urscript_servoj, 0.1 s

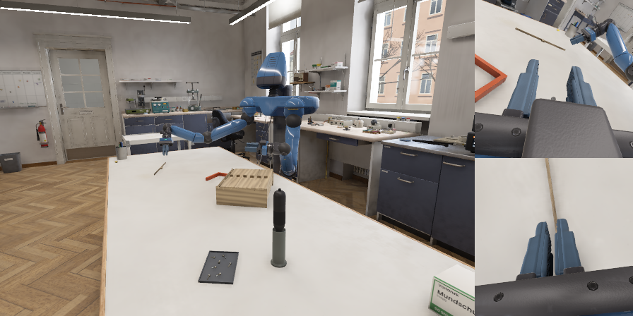R joints 36 62 52 40 -100 114, 710 -492 72, 47 44 -77, 67 -74 0, 10. L joints 23 21 114 88 -85 -26, 566 181 173, 47 -88 3, -84 -44 32, 36. Torso joints 387. Base. Camera 1865 1249 501, -73 -65 -23, -66 75 -2
servoj([0.6224, 1.0764, 0.9041, 0.6959, -1.7500, 1.9925]) # right
rq_move(228) # right
servoj([0.4047, 0.3691, 1.9973, 1.5316, -1.4876, -0.4458]) # left
rq_move(158) # left
set_torso([0.387])
set_base([0.000, 0.000, 0.0000])

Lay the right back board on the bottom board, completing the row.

servoj([0.6223, 1.0771, 0.9013, 0.6958, -1.7486, 1.9914]) # right
rq_move(206) # right
set_base([0.000, 0.000, -0.0001])
